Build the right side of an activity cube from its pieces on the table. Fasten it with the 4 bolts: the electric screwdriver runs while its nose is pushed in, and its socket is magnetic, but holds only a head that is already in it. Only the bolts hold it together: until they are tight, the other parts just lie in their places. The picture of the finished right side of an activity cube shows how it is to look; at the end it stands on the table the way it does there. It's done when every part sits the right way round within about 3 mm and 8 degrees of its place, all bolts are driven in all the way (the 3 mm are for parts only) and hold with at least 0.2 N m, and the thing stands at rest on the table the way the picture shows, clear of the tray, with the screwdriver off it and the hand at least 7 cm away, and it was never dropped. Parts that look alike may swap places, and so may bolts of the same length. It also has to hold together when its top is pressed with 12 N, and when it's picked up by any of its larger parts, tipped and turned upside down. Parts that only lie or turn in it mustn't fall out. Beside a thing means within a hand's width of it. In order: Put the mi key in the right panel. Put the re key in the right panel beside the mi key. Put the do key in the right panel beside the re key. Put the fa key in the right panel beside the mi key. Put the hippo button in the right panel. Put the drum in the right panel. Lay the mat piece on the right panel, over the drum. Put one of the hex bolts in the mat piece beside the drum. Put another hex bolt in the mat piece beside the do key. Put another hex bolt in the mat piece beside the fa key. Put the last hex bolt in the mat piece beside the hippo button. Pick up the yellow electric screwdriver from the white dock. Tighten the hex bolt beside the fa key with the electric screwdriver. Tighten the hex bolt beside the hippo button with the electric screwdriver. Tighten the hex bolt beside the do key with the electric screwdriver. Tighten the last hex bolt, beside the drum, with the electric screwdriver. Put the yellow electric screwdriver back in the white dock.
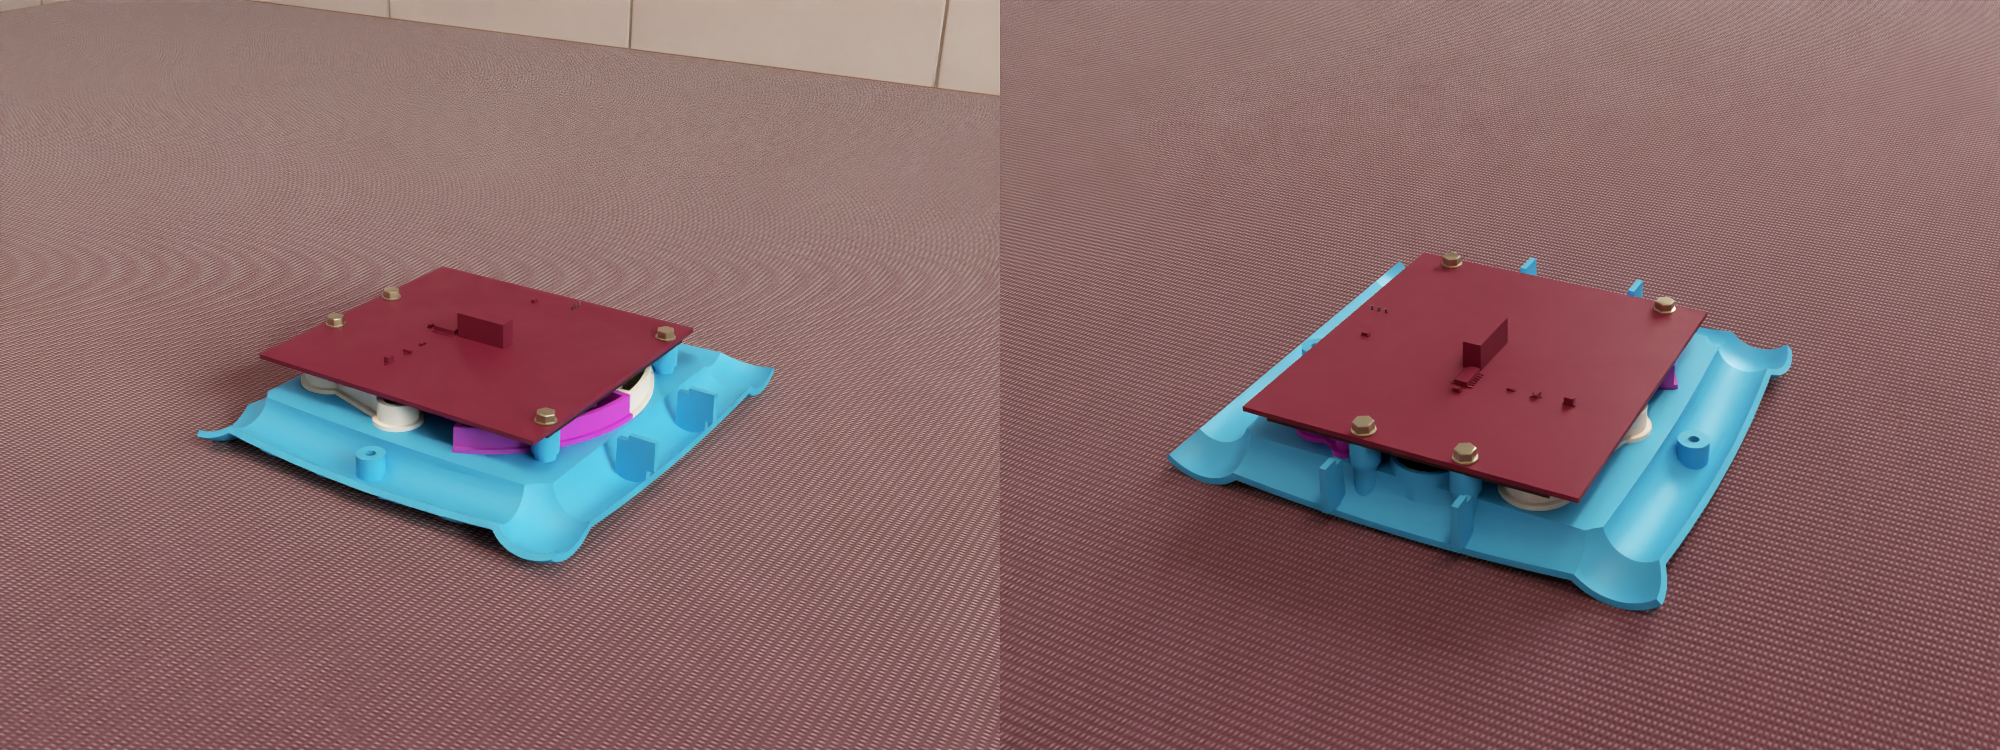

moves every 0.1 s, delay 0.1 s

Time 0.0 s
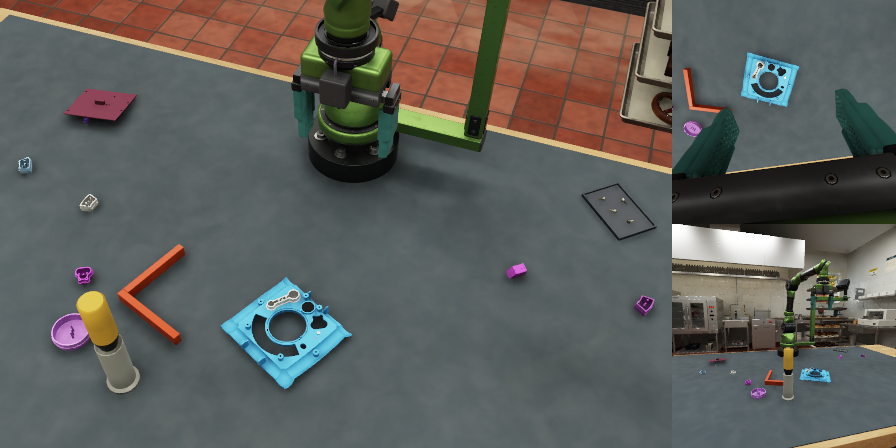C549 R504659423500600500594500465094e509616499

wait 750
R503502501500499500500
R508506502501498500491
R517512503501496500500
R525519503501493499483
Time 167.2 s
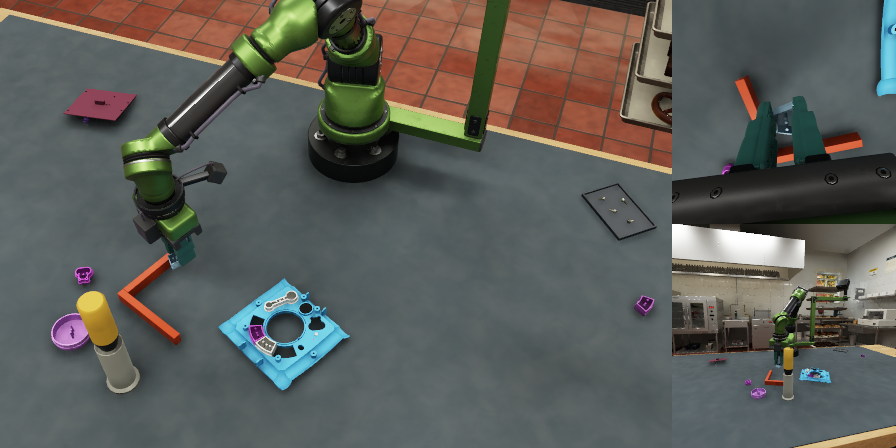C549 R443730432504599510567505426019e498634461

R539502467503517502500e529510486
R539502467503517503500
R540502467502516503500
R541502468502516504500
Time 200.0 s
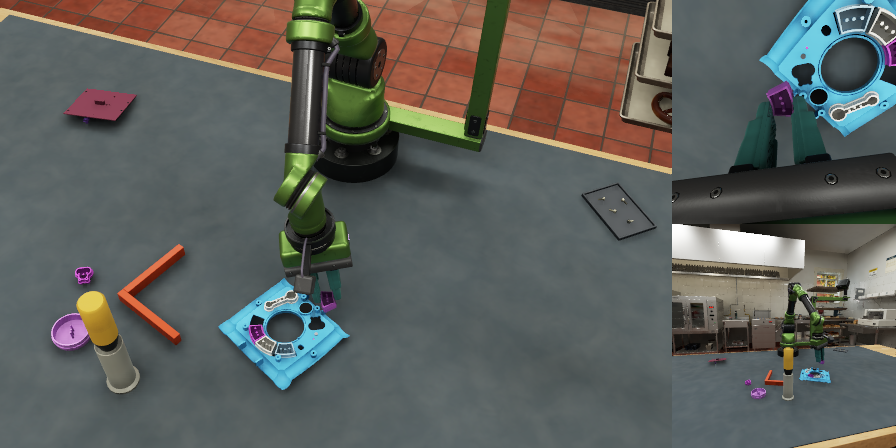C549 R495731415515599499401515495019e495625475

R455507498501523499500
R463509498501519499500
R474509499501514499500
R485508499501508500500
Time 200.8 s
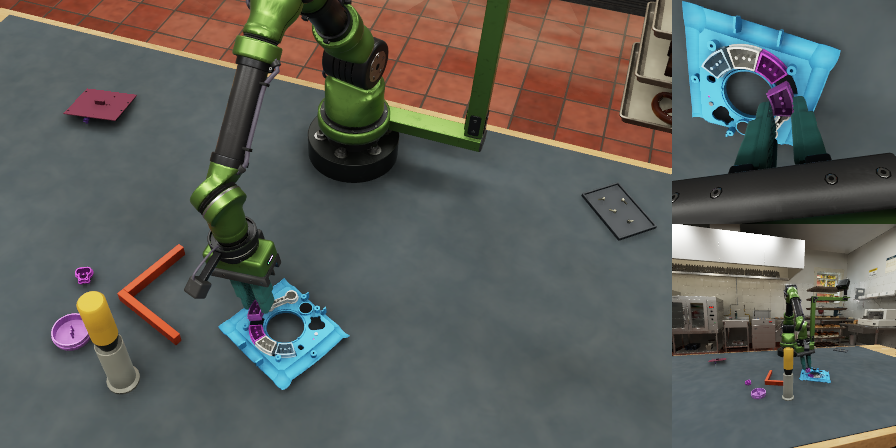C549 R472737415517598495408517536019e486629471

hold
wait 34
R500501500
R500503500500498500500
R501505500499497500500
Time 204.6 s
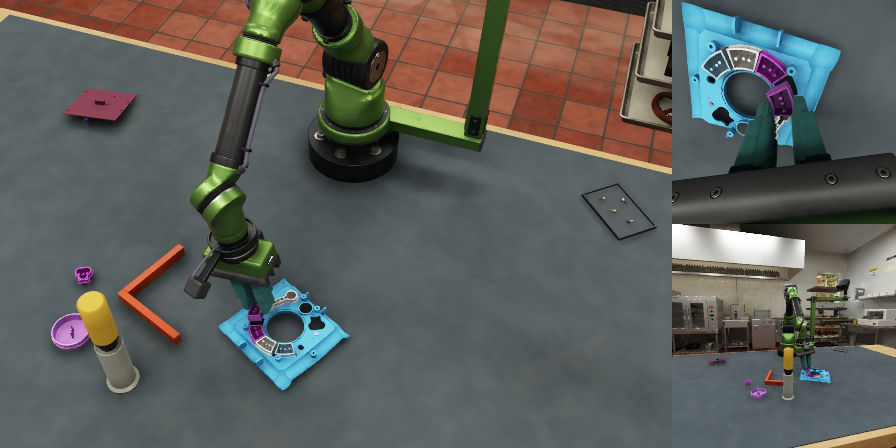C549 R472737415517598495408517536019e486629471

R501505499499497500500
R500505500499497499500
R499505500500496499500
R499504499500495500500
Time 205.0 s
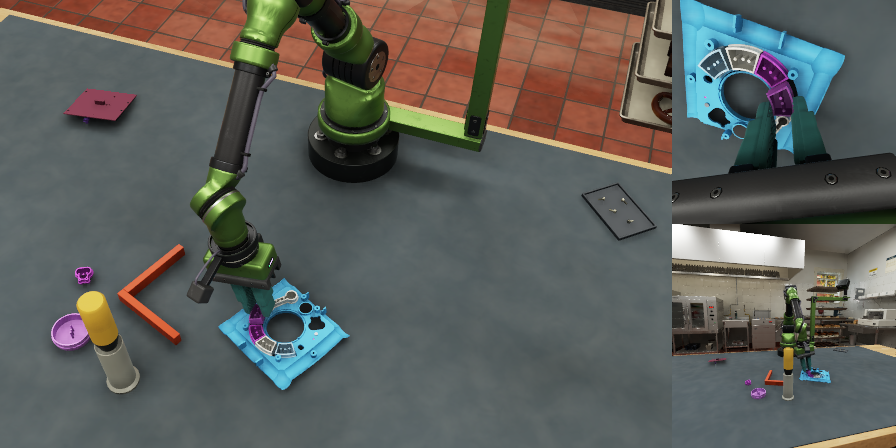C549 R472739414518598495407519531019e485630471

R499502498500494500500
R499500498500494500500
R499500498500494500500
R500500498500494500500
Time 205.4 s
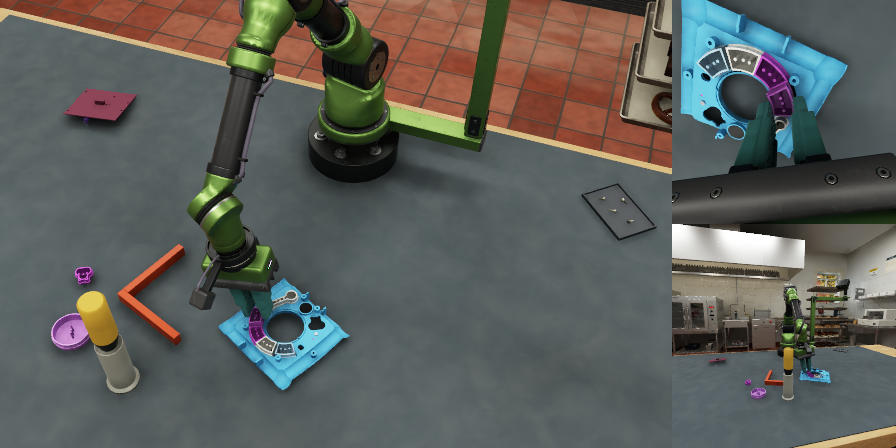C549 R472740414518598497404519523019e484632469

R499500498500495500500
R499501498500495500500
R499501498500495500500
R499501499500496500500
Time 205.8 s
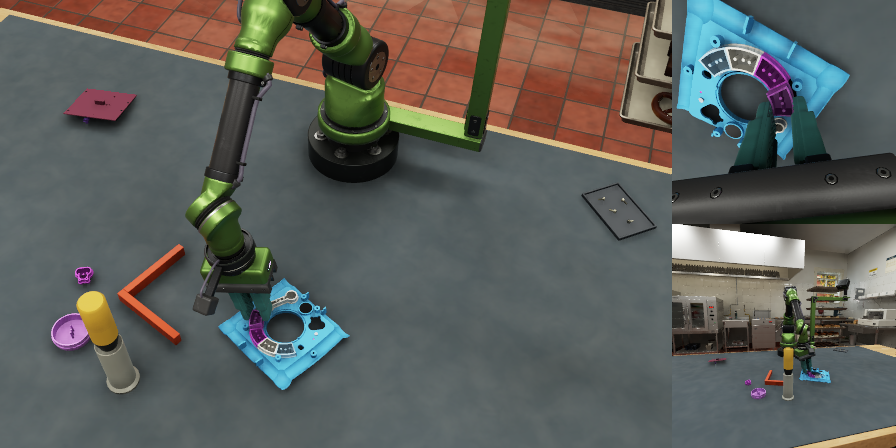C549 R472740413519598498403519515019e483633469

R499502499
R499503500500499501500
R499503500500500502500
R500502500500500504500
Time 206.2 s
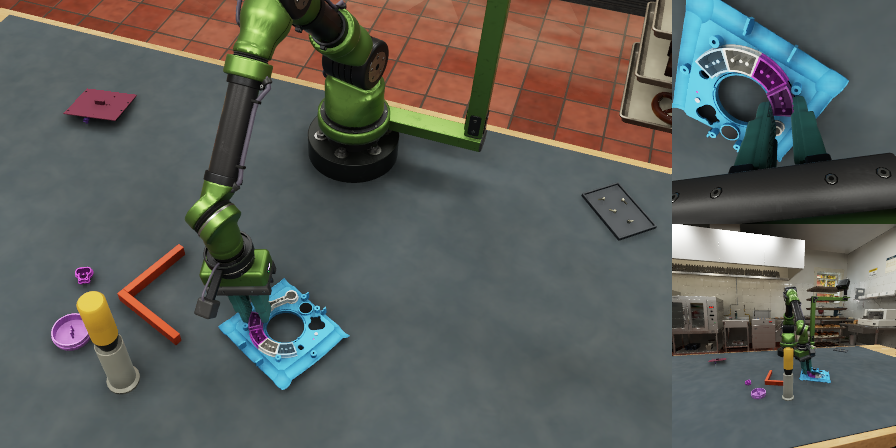C549 R471741413518598499402518512019e483633468

R500501500500500505500
R500501500500500506500
R500501501501500506500
R500502501501500506500
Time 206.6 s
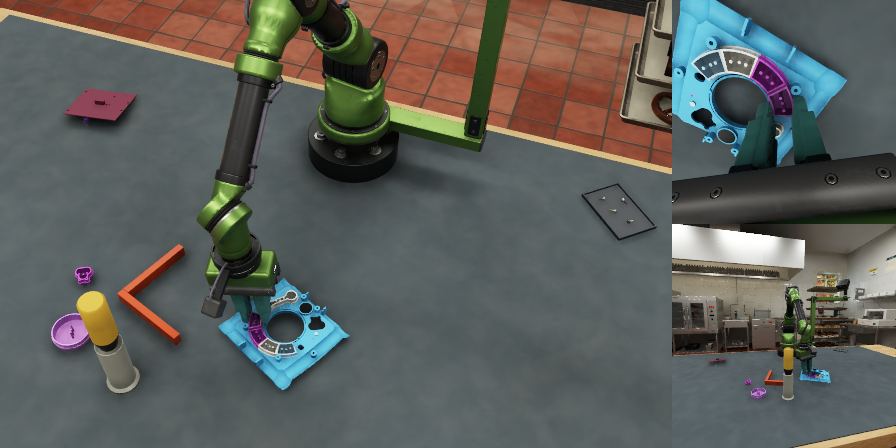C549 R471741413510599499401510512019e485632467

R500502501501500506500
R500501500500500505500
R500501500500500503500
R501502499500500502500
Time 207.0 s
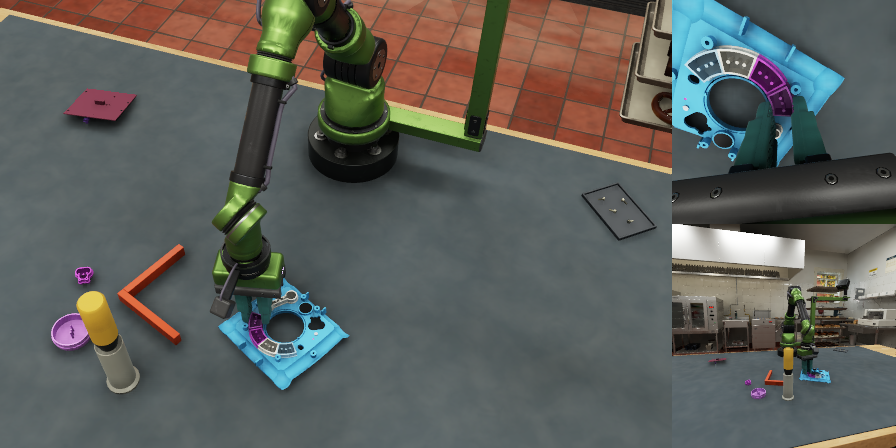C549 R471742413502600499401502512019e489631467

R501503499
hold
hold
hold
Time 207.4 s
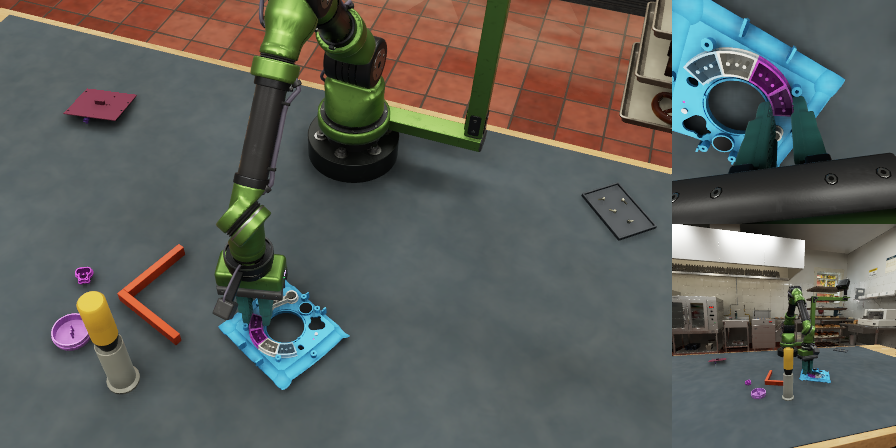C549 R471742413501600499401501512019e490632466

hold
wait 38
R501501500501500500515
R501501500501500500505
hold
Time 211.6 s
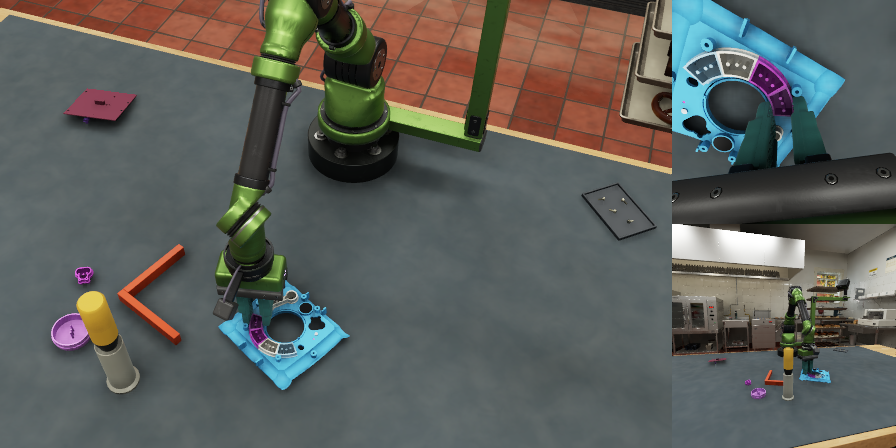C549 R471742413500600500401500512019e490632466

hold
hold
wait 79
R499498500
R499495500
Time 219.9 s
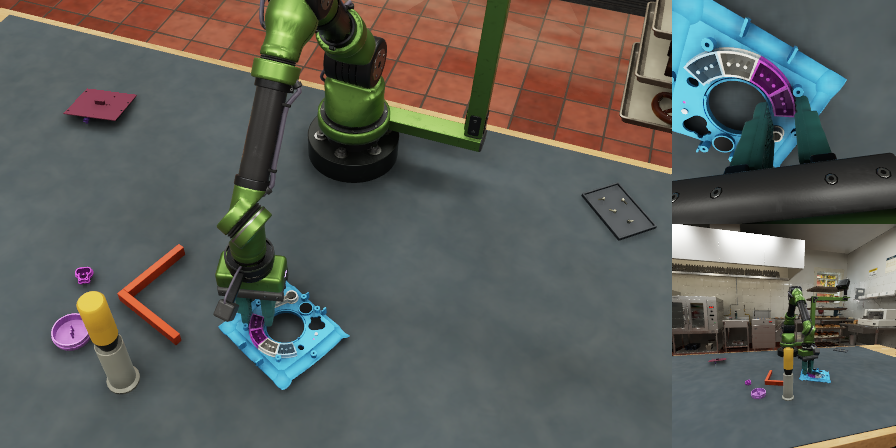C549 R471743413501600500401501512024e490632466

R495491502
R490488504500499500500
R481486506501498500500e492496510
R471486509501497501506
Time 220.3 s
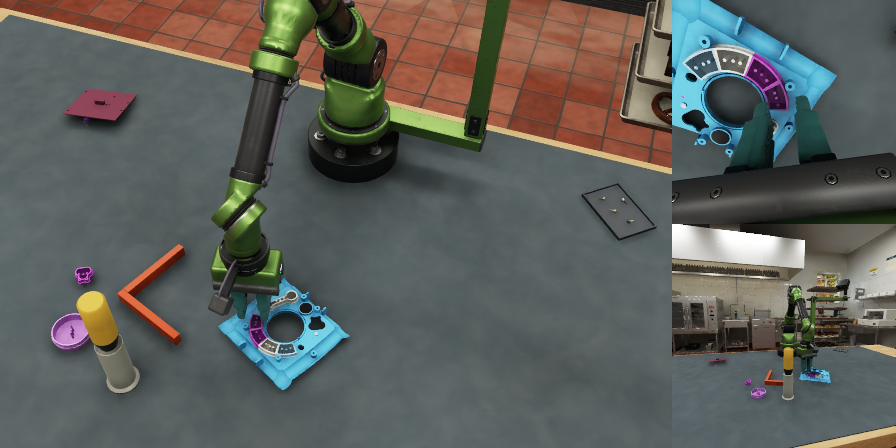C549 R469739413501600500401501512024e490630468

R462487512501496501500
R456488514502495501500
R453490515503495501500
R451492515503495501505
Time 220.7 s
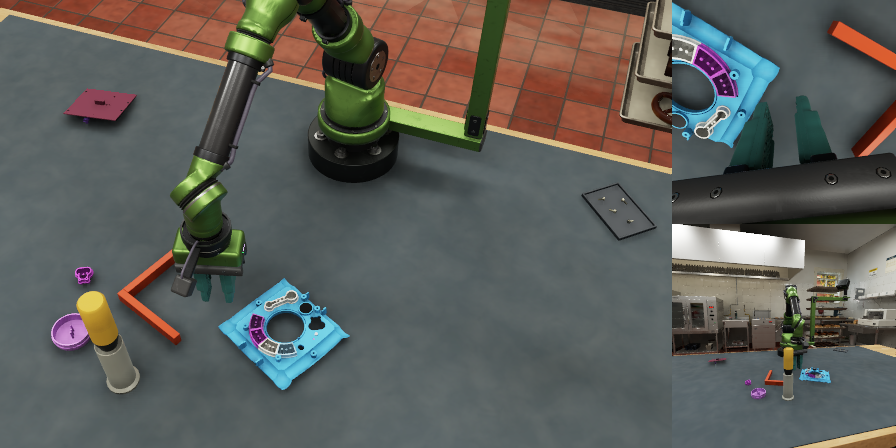C549 R454733418499600502400499506030e485630472

R452495515502494501500
R453497515502494501500
R453499515503495500500e476513501
R452499515503495500504
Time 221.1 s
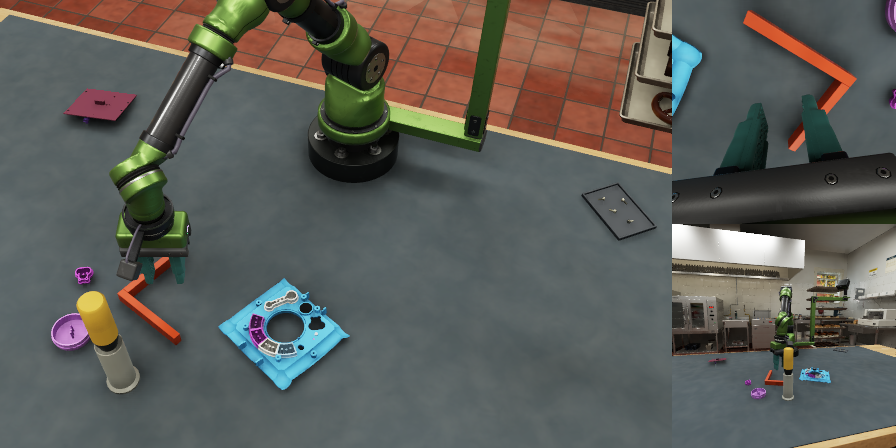C549 R433731425498600506400498497035e477633472

R452501515503495500500
R453502515503495500500
R456504514503495500500
R462504512502496499500
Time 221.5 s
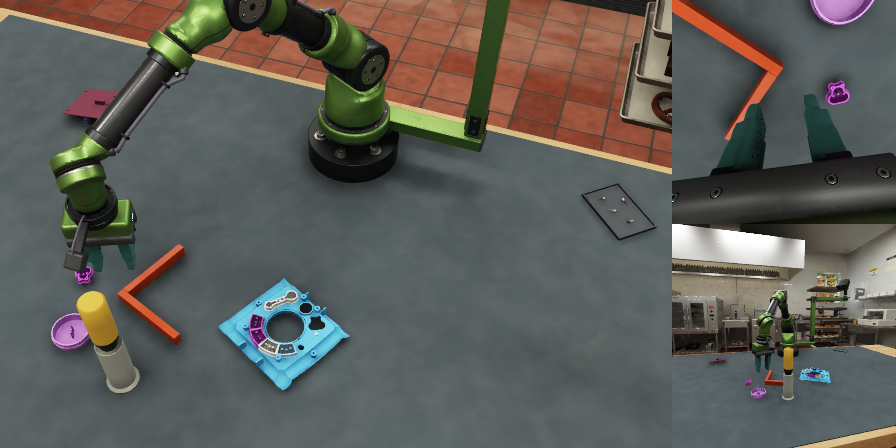C549 R413731431498599510401499490039e466640472

R471504509501497499500
R479504506501498500500
R489503503
R496501502
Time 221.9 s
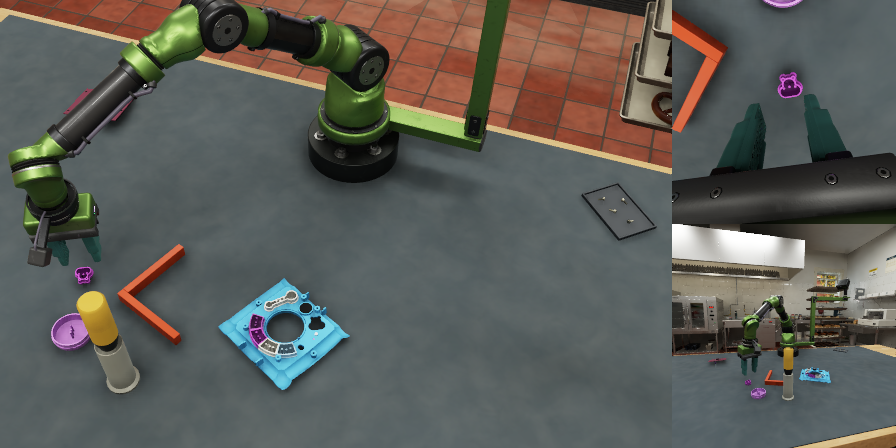C549 R400733435499599513401501485039e459648471

hold
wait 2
R500500499
hold
hold
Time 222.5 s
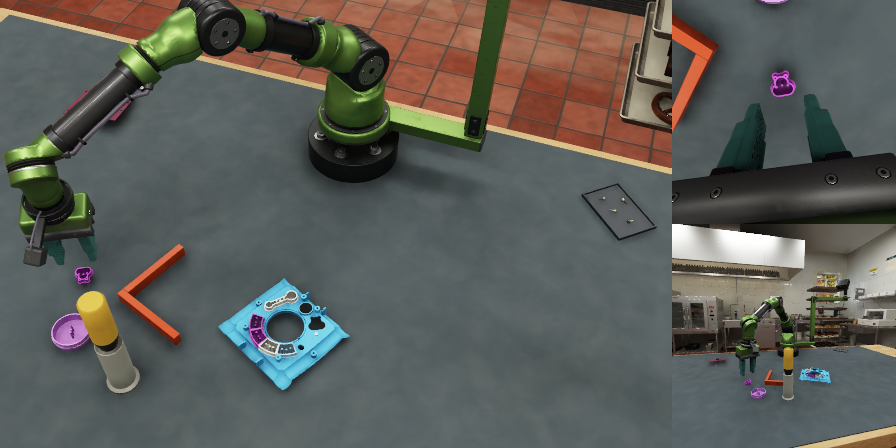C549 R399733435499599513401500485039e458649471

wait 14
R500503499
R500507498500499500500
R500512498
R500516498
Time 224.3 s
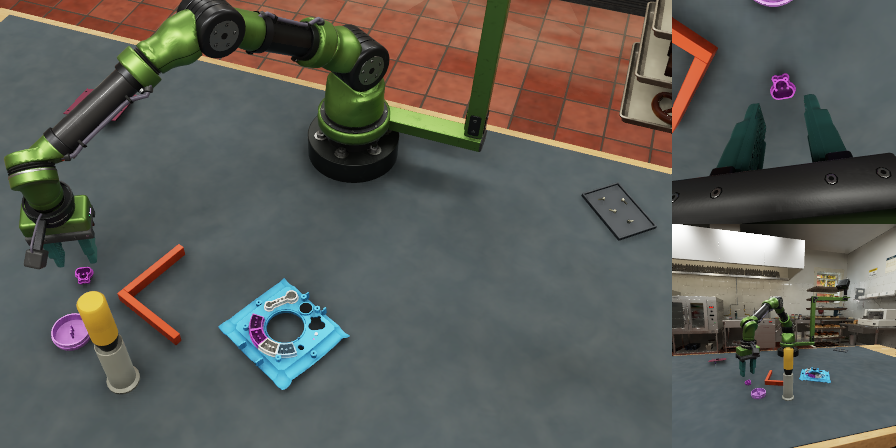C549 R399734435498599513401501484039e458650471

R500518498
R500516499499500501500
R500512500
R500508500e496503503
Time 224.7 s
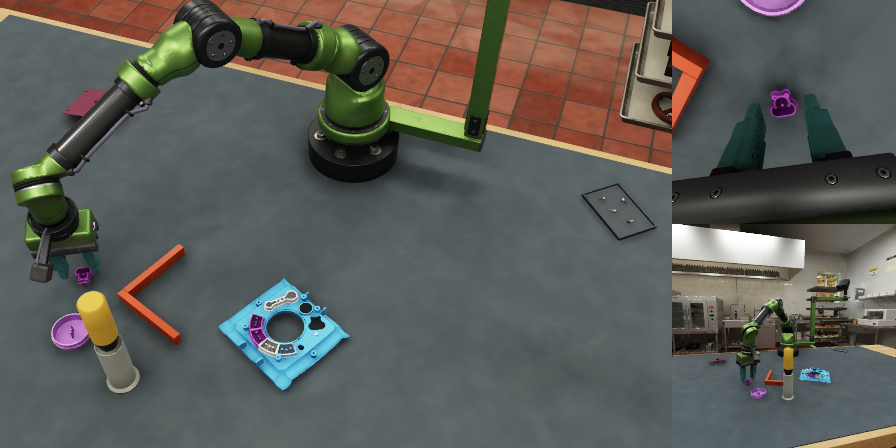C549 R399741434498599512401500484039e457652469

hold
hold
hold
R500500501500500500461
hold
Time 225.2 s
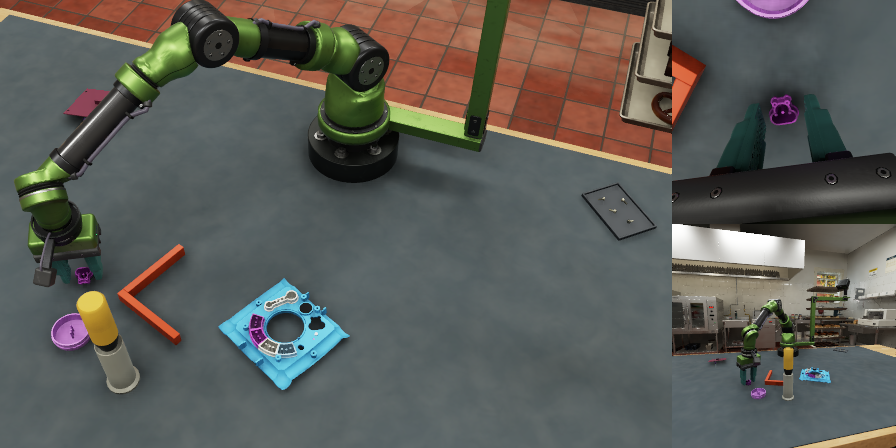C549 R399744434498599512401500484039e456653470

hold
hold
hold
hold
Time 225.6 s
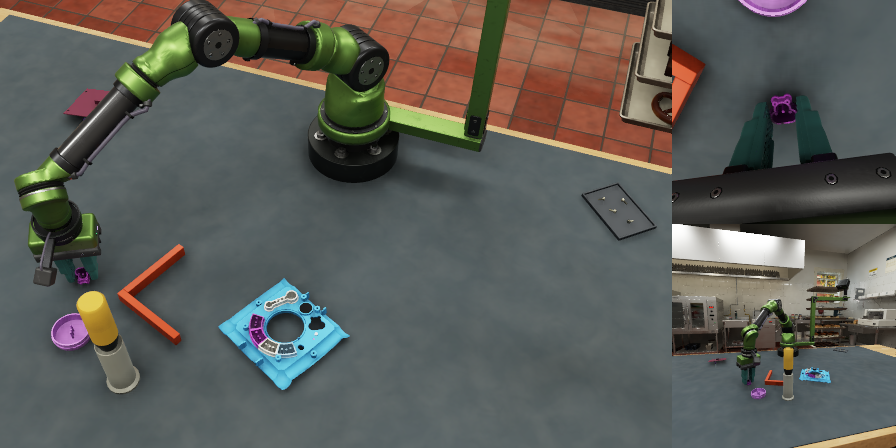C549 R399744434498599512401500484025e456653470

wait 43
R500498500
R500495499
R503491499500497500500
R508488498500492499500
R515487496500486498500
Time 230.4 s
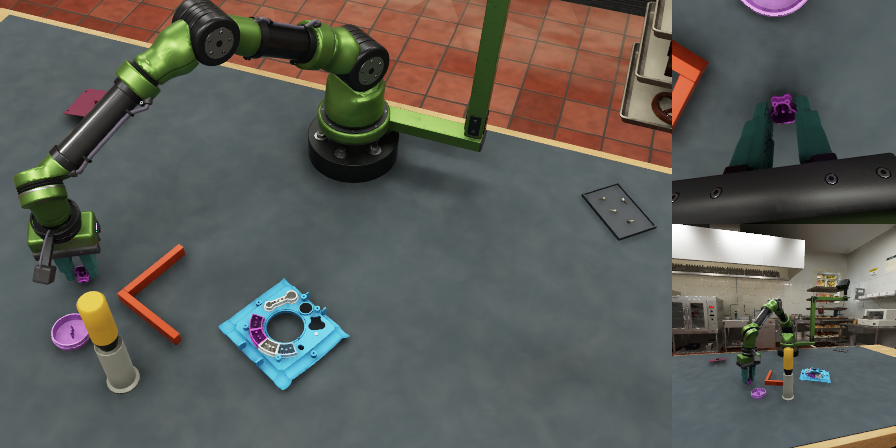C549 R399742434498599512402500482025e456652471

R522487493500479498500
R529489492500473498500
R532492491500470497500
R534494491500468497500
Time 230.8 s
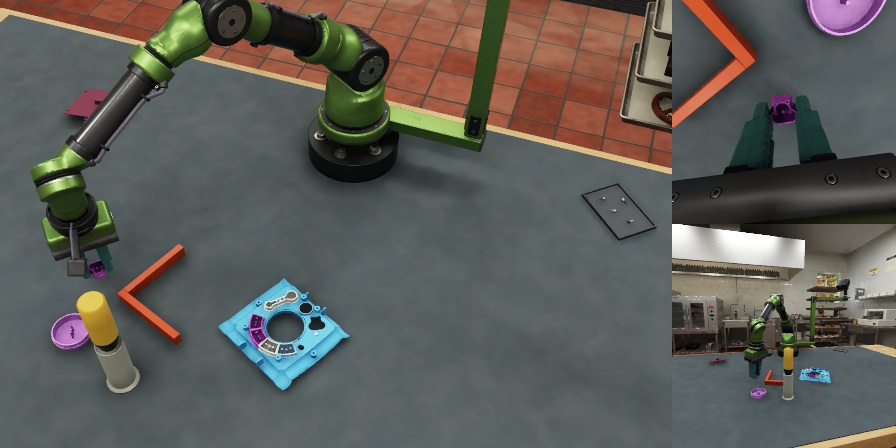C549 R408736432497599511411502455025e461644473

R535495492500467497500
R536495493500467497500
R535496492500467496500
R534497490500467497500e507490507
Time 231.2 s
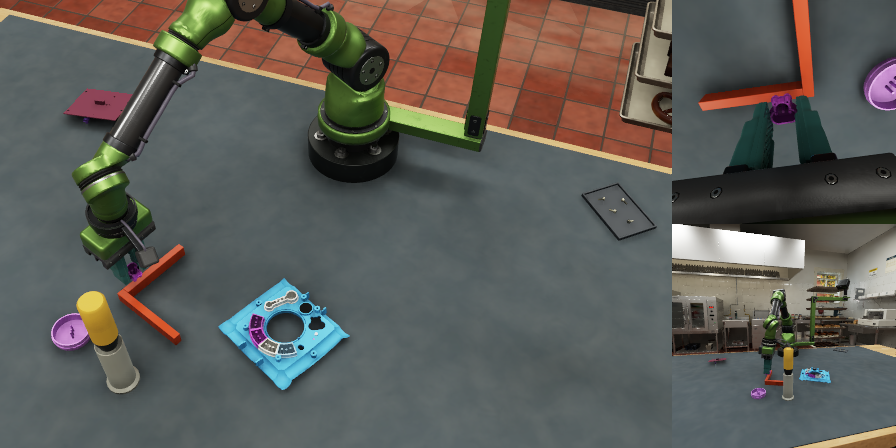C549 R423734428496600509443505418025e468637475

R534498490500468497500
R535498490499468497500
R537499491500467497500
R536500491500467498500
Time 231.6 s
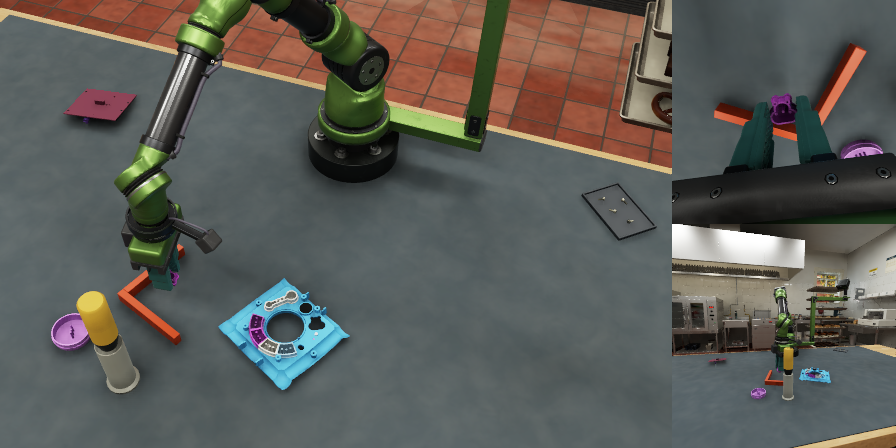C549 R438733424496600506488506401025e471633478

R535500491500468498500
R534500492500467498500
R534500492500467498500
R533500492499467498500
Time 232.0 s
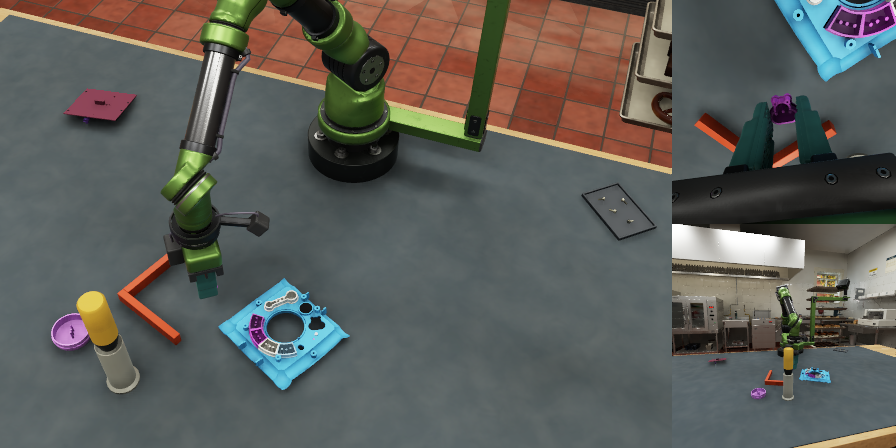C549 R453733420496600505537506407025e475631478

R533500491499468498500
R534501490500468498500e500501498
R535502489500467498500
R536503490500467498500
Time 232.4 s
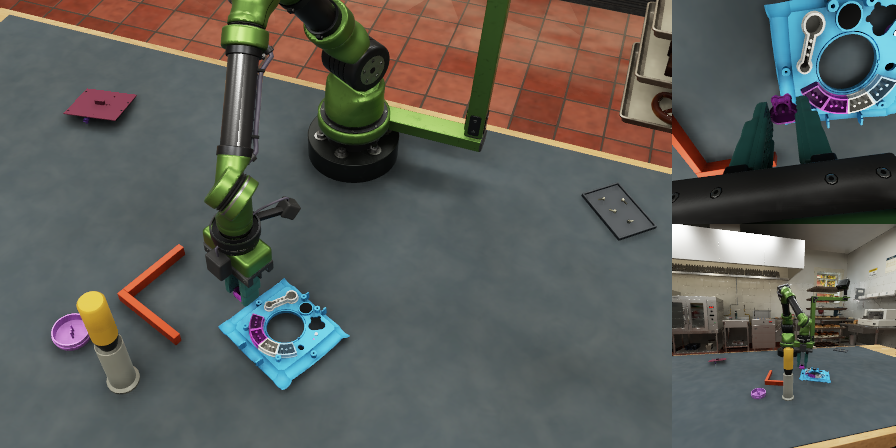C549 R468733417497600502577504436025e477630478

R536504491499467499500
R535504492499468499500
R534504492500469499500
R530506493500473499500
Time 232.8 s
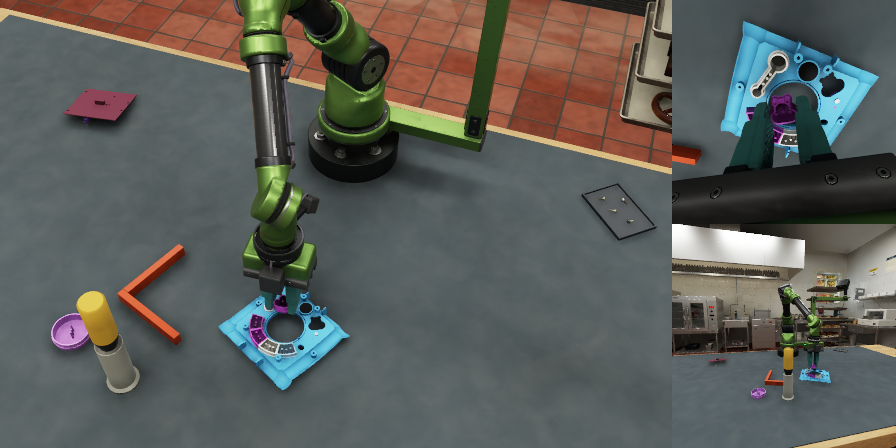C549 R483734413498600500598502480025e478631475

R523509495499479499500
R515510497499486499500
R507508498500492499500
R502505499
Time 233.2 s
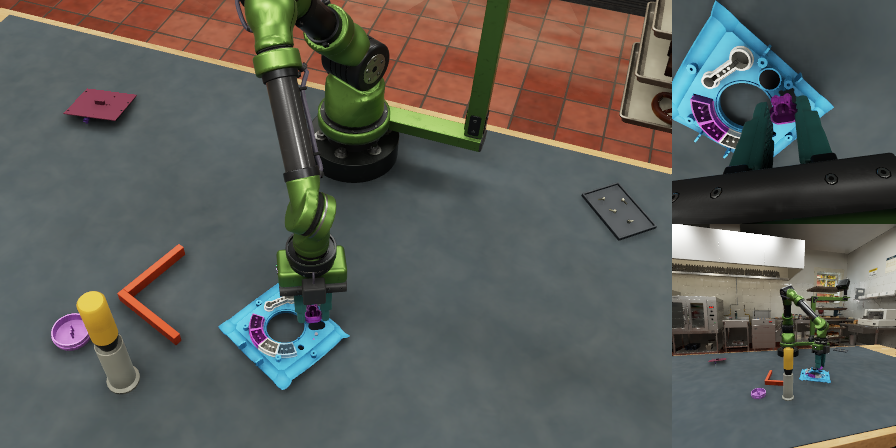C549 R493738410499600500599501512025e479633471

R500503500500499500500
hold
R500500500
hold
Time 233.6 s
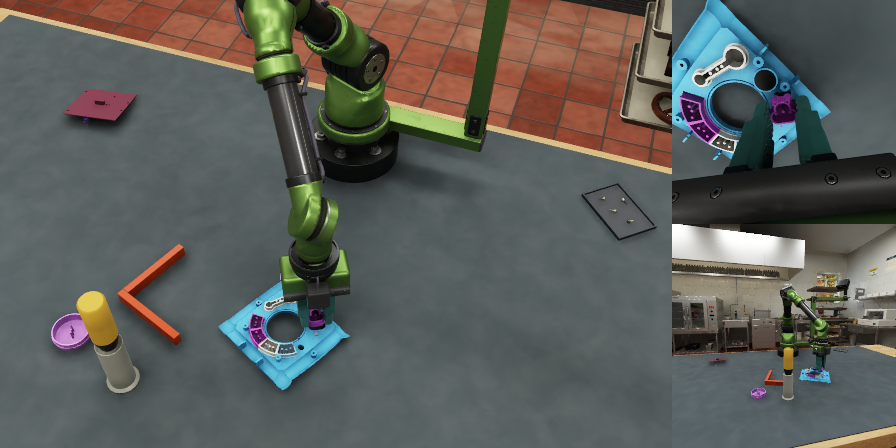C549 R494739410500600500599500515025e478634470

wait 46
R500501500500501501500
R501503499500501502500
R501505499
R500506499500500502500
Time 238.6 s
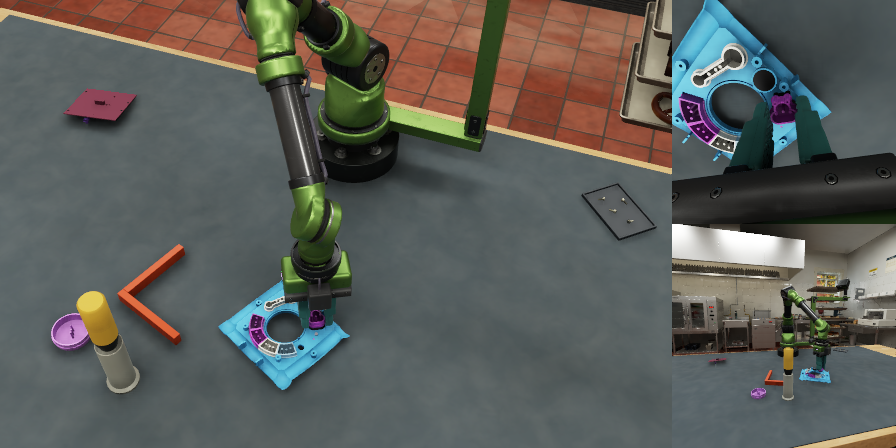C549 R494740410498600500599502514025e479634469

R500506500
R500505501
R500504501
R500503500
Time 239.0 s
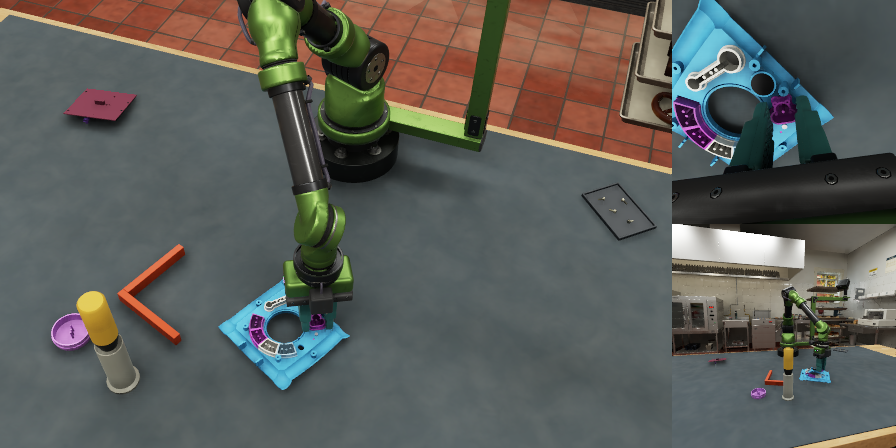C549 R494743410497600500599503514025e480635468

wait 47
R500502500500500500515
R500502500500500500509
hold
hold
hold
